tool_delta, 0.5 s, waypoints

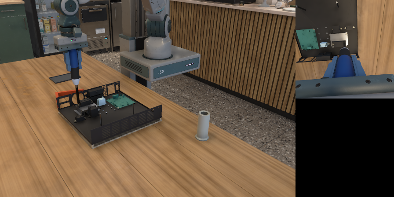R -280 331 967, 0 100 0, -79 0 -61, 32. Base. Camera 1304, 0 43 90, 100 0 0

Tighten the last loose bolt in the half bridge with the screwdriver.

R501500497500500500490 B500500500
